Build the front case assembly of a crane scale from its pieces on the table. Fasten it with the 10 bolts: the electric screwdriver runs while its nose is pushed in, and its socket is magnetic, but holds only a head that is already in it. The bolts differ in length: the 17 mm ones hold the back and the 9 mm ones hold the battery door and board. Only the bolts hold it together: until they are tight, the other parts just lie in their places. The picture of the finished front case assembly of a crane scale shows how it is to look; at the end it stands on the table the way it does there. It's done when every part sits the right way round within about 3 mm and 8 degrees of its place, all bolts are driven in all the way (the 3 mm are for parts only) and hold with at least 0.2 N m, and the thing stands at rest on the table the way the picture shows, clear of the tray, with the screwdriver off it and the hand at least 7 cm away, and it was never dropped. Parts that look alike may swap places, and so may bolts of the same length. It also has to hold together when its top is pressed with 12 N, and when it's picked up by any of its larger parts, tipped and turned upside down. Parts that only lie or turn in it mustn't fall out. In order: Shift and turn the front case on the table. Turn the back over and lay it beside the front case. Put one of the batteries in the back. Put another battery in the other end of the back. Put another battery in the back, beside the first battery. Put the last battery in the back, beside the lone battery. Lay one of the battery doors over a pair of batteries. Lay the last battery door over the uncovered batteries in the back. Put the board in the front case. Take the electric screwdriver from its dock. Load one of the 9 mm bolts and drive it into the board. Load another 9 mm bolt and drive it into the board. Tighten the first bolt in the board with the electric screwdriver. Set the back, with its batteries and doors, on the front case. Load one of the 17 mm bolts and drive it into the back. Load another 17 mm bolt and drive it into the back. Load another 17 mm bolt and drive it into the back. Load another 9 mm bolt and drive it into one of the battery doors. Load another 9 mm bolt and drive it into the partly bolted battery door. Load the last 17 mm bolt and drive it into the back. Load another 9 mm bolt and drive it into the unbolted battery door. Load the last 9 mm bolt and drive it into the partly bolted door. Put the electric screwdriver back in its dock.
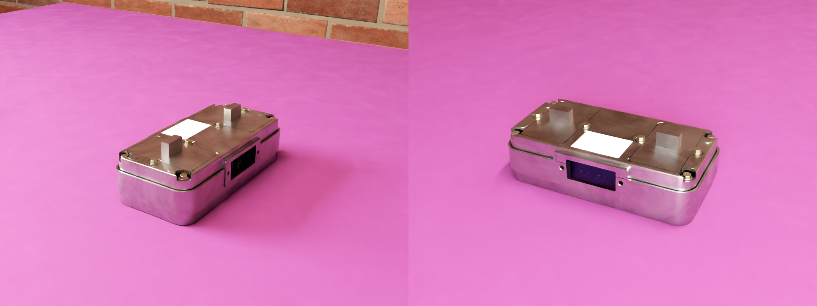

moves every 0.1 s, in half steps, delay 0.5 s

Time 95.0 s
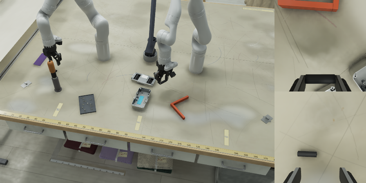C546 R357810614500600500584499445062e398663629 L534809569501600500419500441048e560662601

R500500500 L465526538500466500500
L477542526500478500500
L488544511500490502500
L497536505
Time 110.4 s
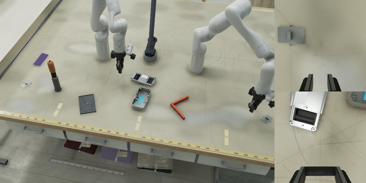C546 R472803590500600500483500401048e453658630 L662810510500600501422501437024e618680552

R520546506500506498500 L510524500
R506540501 L500512498
R500528500 L500504500
R498514500
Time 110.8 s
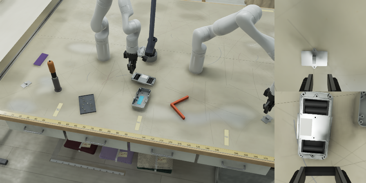C546 R490809594500600500466500406048e466662628 L681812508500600500419500441024e632687550

hold
hold
hold
hold
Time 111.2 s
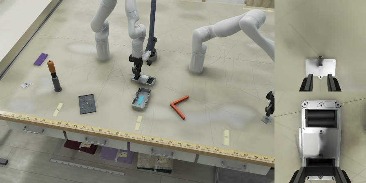C546 R497818595501600500461500408048e476667623 L685817508500600500419500442024e636691548

hold
hold
hold
hold
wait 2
